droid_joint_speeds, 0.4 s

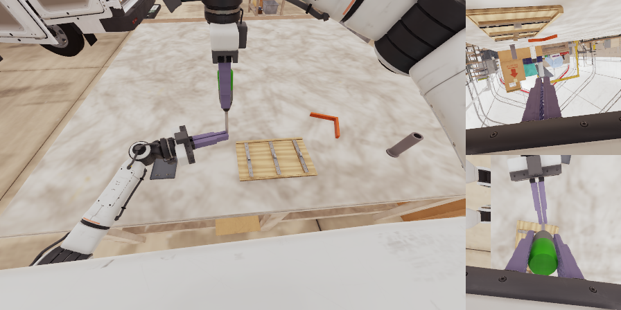R joints 101 10 -81 71 -83 103 -26, 505 -25 299, 1 2 -100, 100 -2 0, 37. L joints 19 22 -27 90 -75 51 -76, 503 -16 150, 26 -96 -9, 96 26 0, 3. Torso joints 359. Base. Camera 141 -8 556, 56 -6 -82, -11 -99 0

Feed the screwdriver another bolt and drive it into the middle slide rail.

[0.00, 0.00, 0.00, 0.00, 0.00, 0.00, 0.00, 0.79, -0.01, -0.01, 0.00, -0.03, 0.02, 0.01, -0.03, 0.86, 0.000, 0.000, 0.000, 0.000]
